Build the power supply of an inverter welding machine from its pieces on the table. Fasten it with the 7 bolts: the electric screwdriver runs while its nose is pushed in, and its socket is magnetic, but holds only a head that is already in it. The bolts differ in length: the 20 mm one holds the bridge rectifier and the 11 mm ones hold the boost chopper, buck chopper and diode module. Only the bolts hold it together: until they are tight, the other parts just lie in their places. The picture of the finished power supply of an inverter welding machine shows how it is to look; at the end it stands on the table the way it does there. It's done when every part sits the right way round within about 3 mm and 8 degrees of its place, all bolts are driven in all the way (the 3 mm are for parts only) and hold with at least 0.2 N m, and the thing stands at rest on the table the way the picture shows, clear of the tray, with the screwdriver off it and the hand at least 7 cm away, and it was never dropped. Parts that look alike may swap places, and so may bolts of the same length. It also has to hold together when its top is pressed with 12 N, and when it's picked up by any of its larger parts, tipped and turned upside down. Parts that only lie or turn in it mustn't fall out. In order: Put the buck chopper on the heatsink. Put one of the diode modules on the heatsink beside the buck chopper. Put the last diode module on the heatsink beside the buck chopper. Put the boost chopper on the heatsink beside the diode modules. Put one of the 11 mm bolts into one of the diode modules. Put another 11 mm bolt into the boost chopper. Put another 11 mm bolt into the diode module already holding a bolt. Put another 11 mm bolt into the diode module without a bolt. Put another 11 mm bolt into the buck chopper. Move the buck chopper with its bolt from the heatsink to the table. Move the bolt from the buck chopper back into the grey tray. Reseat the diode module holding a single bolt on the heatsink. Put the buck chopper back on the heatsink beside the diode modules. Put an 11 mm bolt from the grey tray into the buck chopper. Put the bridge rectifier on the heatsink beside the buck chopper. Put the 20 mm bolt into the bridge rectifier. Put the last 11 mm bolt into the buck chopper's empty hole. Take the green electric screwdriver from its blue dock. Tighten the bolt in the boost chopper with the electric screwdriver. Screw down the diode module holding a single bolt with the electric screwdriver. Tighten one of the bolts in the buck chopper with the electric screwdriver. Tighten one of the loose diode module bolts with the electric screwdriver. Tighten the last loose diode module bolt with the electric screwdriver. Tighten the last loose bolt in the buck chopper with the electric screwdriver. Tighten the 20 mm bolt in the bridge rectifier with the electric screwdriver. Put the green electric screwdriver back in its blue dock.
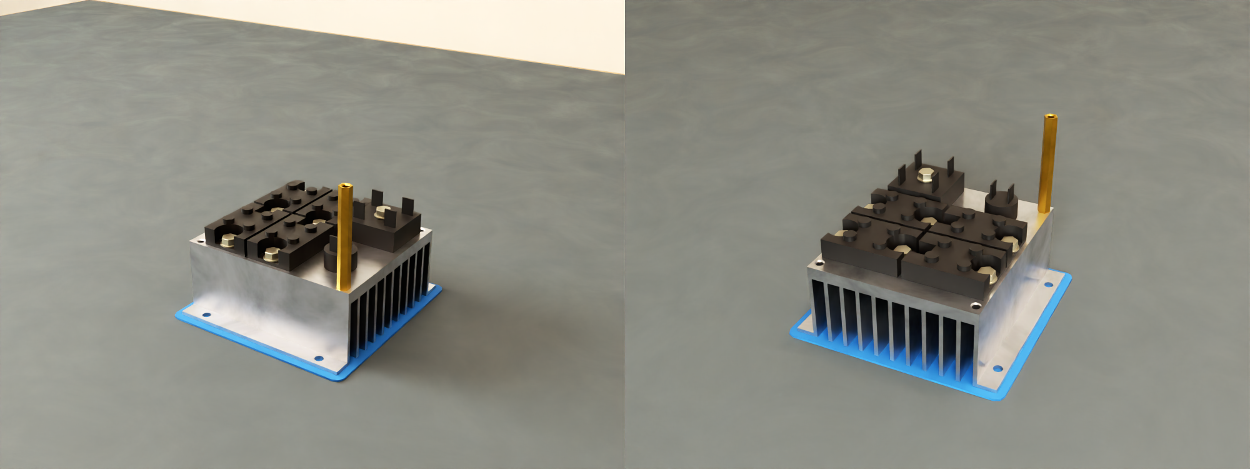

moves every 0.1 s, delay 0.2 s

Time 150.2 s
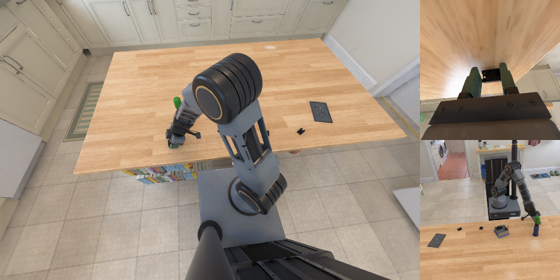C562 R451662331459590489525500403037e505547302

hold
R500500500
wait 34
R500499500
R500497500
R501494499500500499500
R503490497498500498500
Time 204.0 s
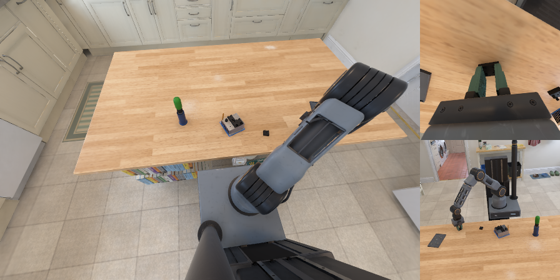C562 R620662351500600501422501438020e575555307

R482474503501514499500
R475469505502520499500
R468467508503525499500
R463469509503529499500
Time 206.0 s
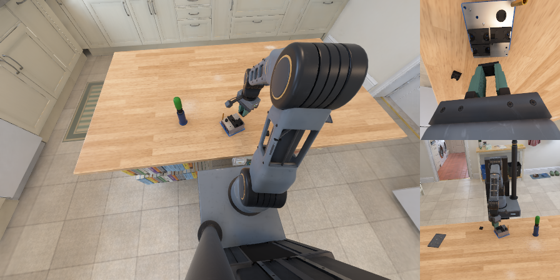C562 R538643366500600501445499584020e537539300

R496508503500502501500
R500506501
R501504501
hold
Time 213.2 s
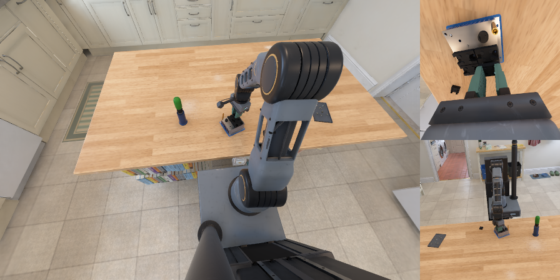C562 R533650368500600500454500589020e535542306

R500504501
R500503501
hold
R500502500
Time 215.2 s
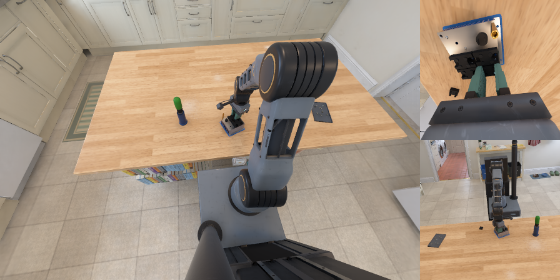C562 R533652368500600500454500589020e535543308

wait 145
R500499500
R500497500
R501492500
R501485500500499500500
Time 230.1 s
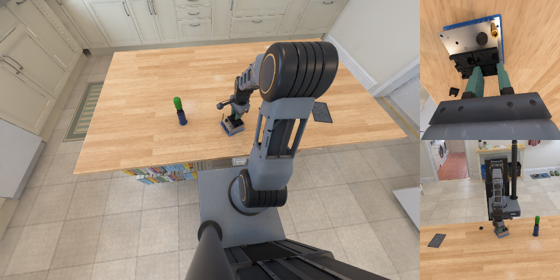C562 R533652368500600500454500589028e535543308

R503476500501497500534
R506469500501495500500
R510462499502492500500
R514457498502490500500
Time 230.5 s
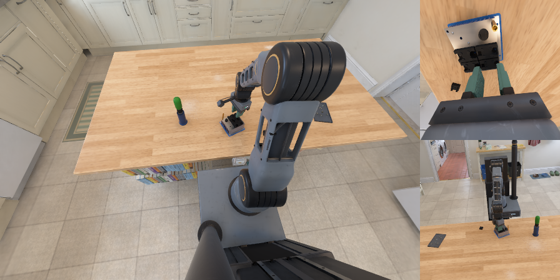C562 R533646368500600500452499588028e535541303

R517452498503488500500
R517450499503488499500
R517449499503488498500
R517451499503488498500
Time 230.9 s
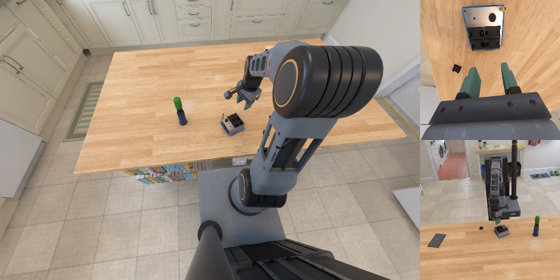C562 R539628368499600504440496580047e537537292

R522457498501489499500
R528465498499490499500
R535475497496493499500
R542484495493495500500
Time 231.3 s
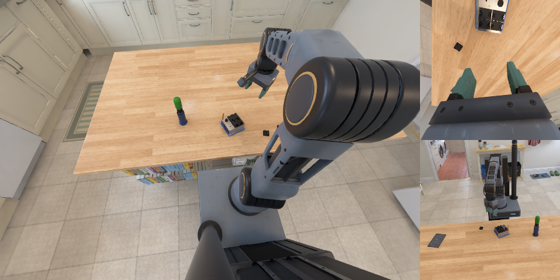C562 R547607367500600508427494568062e537534282

R549492493491496502500
R553498491490497503500
R553503490490498504500
R552507491490497506500
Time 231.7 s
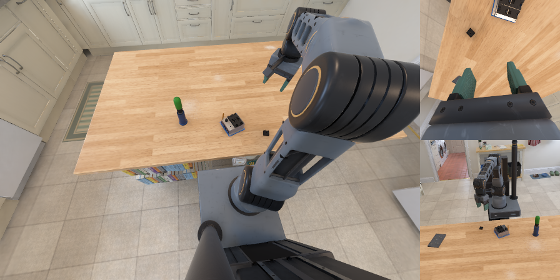C562 R564599365499600500421499561062e540535285

R547510492490497507500
R541510494492497506500
R530508496494497504500
R520505498496498503500
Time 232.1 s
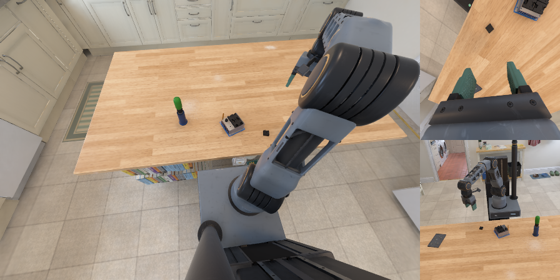C562 R586601361490598485418500557062e550539295

R511503499498499502500
hold
hold
hold
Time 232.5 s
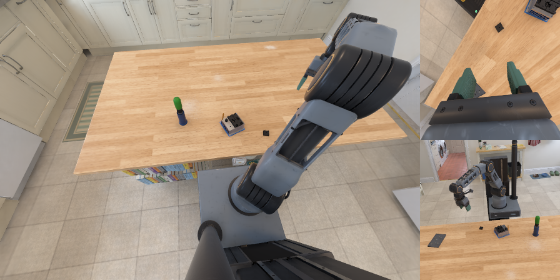C562 R596603360485597479416499555062e556543301

hold
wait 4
B500500501
R499500501 B498500505
R495500503500499500500 B495500513
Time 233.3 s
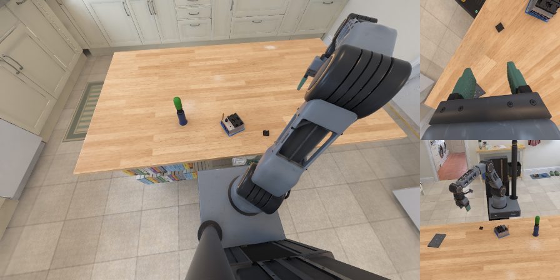C562 R596603360486597479416499555062e556543301

R490500505500498500500 B493500523
R487500507500496500500 B490500531
R486500507500496500500 B487500539
R486499506500496500500 B484499546
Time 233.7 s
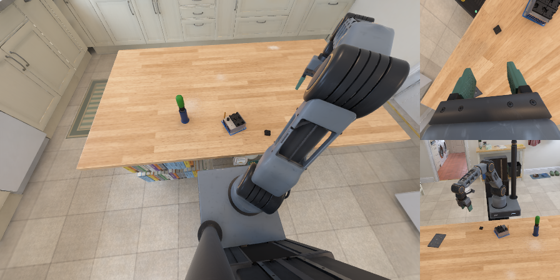C562 R594603361486597479416499554062e555543301

R486499506500497500500 B482499554
R487500506500497500500 B480499559
R488500504500497500500 B478499564
R489500504500497500500 B476498570
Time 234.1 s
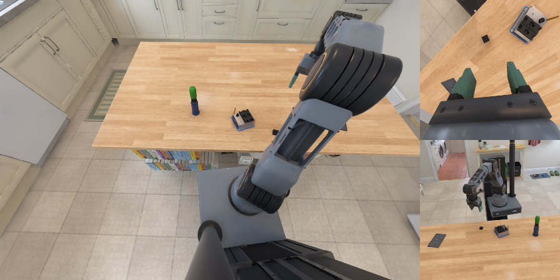C562 R588603364487597478413500549062e553542302

R490500504500497500500 B475498575
R491500504 B474498578
R493500503501498500500 B473498579
R495500502 B472498582
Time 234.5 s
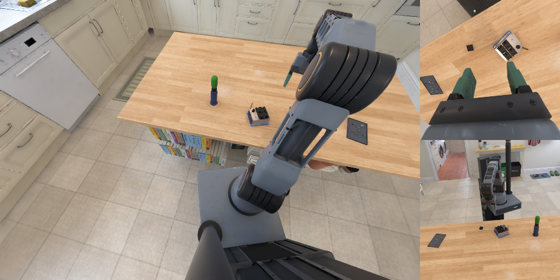C562 R583603366488597477411500545062e552542302

R495500501500499501500 B471498585
R495500501 B471497585
R497500501500499500500 B471497584
R500500501 B472498582
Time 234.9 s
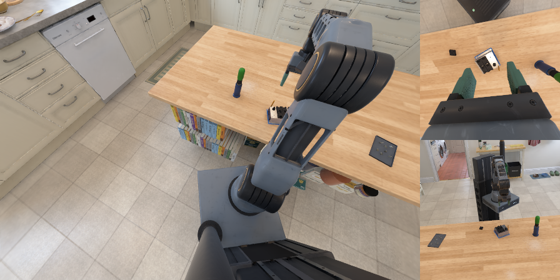C562 R580603367488597477410499543062e551542302

R503500499 B473498577
R506500499500501500500 B474498576
R505500498500502500500 B475498574
R505500498 B477498567
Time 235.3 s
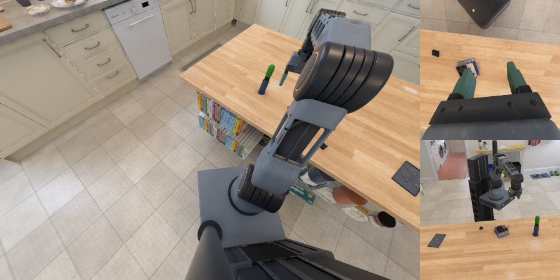C562 R580603367489597477409499542062e551542302

R508501498500502500500 B479498562
R510500496500502500500 B480498557
R510499496500503500500 B482499550
R511500496500503500500 B485499542
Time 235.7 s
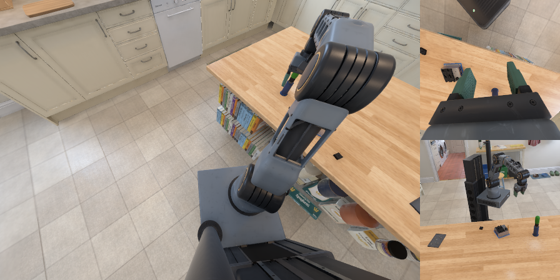C562 R582603366488597478410499544062e551542302

R513500495500503500500 B488499535
R513500495500503500500 B491499529
R513500494500503500500 B494499520
R514501494500504500500 B496499512
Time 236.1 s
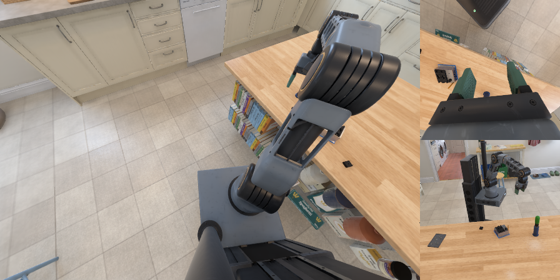C562 R587603364487597478412499548062e553542302

R515500493500504500500 B498499503
R515500492500504500500 B497499493
R516500491500504500500 B492499481
R519500489500505500500 B487500468
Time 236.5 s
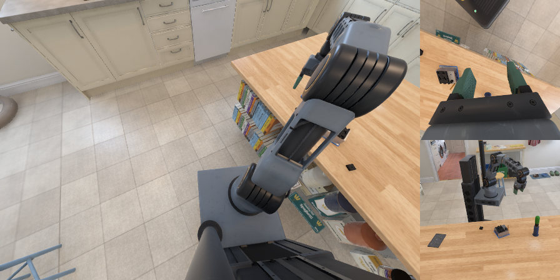C562 R593603361486597479415499553062e555543301

R521499487500506500500 B482500455
R521500488500506500500 B478500445
R518500487500505500500 B474501436
R517500488500505500500 B471502426
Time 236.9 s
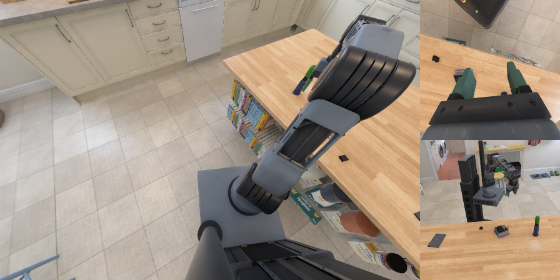C562 R601603357484597480419499559062e558543300

R516500489500504500500 B469502420
R513500491500503500500 B467503416
R509499493500503500500 B465503413
R506499495 B465503414
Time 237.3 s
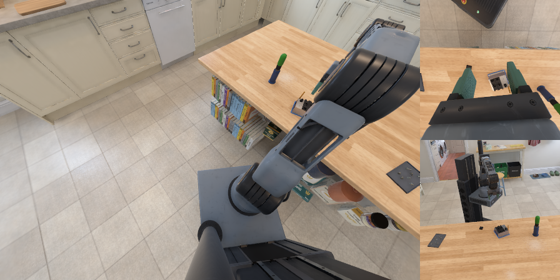C562 R608603352483597481424499565062e561544299

B465503416
R499500500 B467503417
R496500502500499499500 B469503424
R493500505500498499500 B471503430
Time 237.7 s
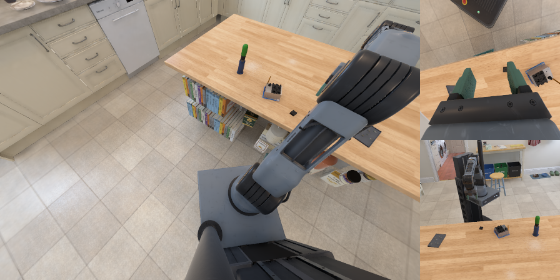C562 R611603350482597482425499567062e562544298

R490500506500498500500 B473503439
R488500508500497500500 B477502448
R485500510500496500500 B482502460
R482500512500495500500 B487501471
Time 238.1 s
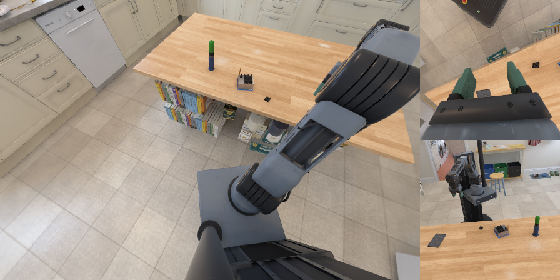C562 R609603352483597481424499565062e561544299

R482500512500495500500 B492501482
R481500512500495500500 B497501492
R483500510500496500500 B505501495
R490500507500497500500 B516501490
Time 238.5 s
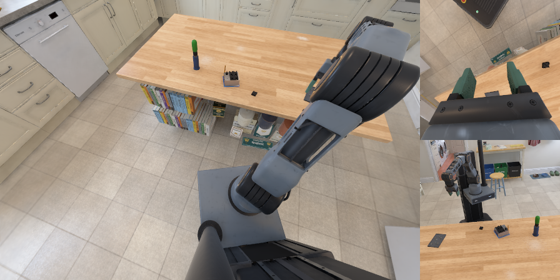C562 R602603356484597480420499560062e558543300

R499500502500500500500 B528501479
R508501496499502500500 B538500469
R513501492499504500500 B548499461
R513500492500504500500 B555498456
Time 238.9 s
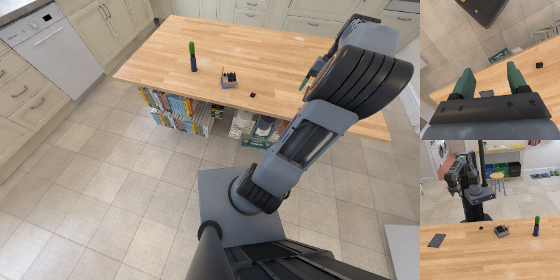C562 R597603359485597480418499557062e557543300

R511500494500503500500 B561498452
R508500495500502500500 B565497450
R506500497500502500500 B568497448
R504501499 B567497449
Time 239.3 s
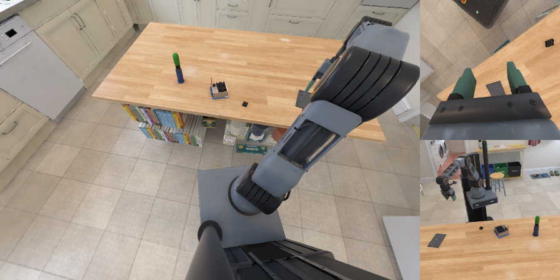C562 R602603355484597480421499561062e559543299

R501500499 B565497451
B561497454
R497500502500499500500 B554497459
R495499503500498500500 B547498466
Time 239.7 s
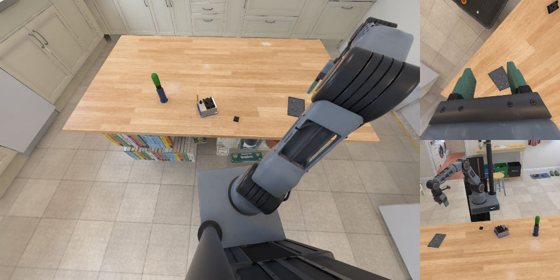C562 R604603354484597480422499562062e559543299

R492499505500497500500 B537499474
R490500507500497500500 B526499483
R489500506500497500500 B515499489
R489500507500496500500
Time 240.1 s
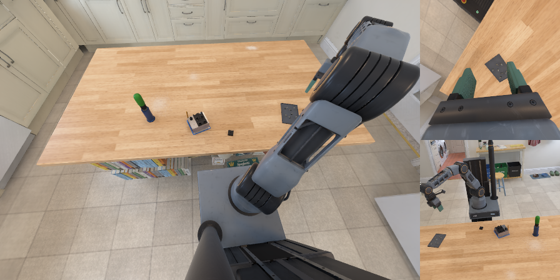C562 R602603356484597480420500560062e559543299

R489499506501496500500
R491499505
R494500504500499500500
hold
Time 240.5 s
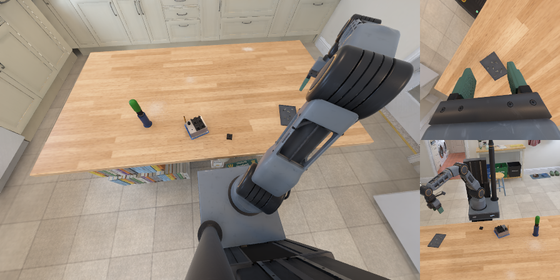C562 R597603359486597479417500556062e557543301

hold
hold
R501500500
hold
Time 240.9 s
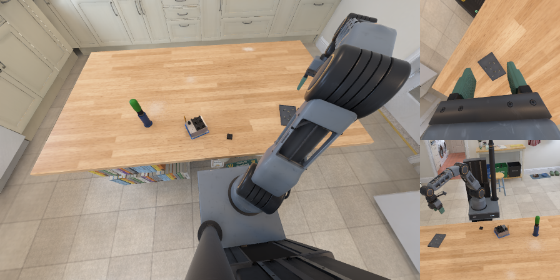C562 R596603360486597479416500555062e556543301

hold
B500500500
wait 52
R500502501
R501506503
R502514505499501501532
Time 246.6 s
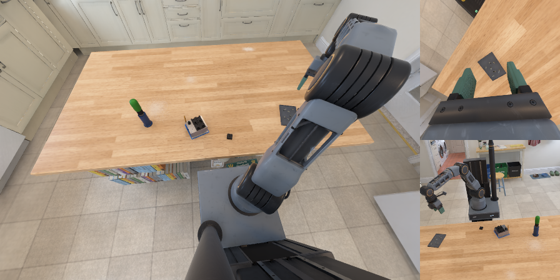C562 R596603360486597479416500555062e556543301

R504523507498502501500
R506532510498503502500
R507540512498503502500
R507544513498504501500
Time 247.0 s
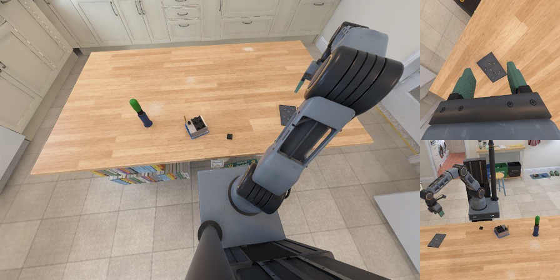C562 R597611362484596477418500557062e558545304

R507545513499504501500
R506541512500504501500
R506536511500503500500
R504527508500502500500
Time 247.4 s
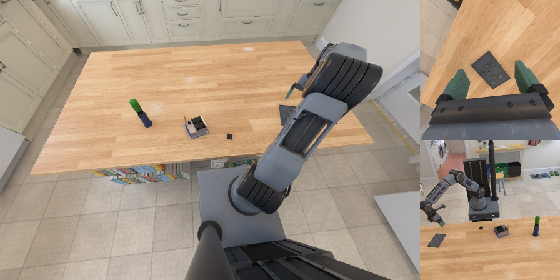C562 R600629368480595476421499561093e564553313

R503519505
R502510502500501499500
R501504501
hold
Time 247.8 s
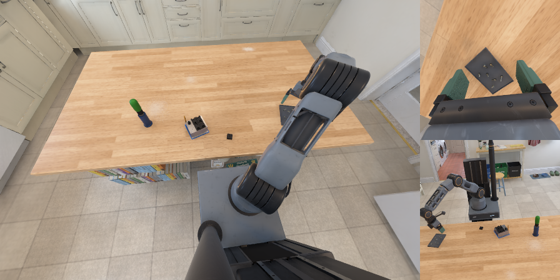C562 R602640371480595476423499563094e568559318

R500500500
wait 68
R500501500501499500500
R502503499502496500500
R504505497503491500460
R506508495504485499460
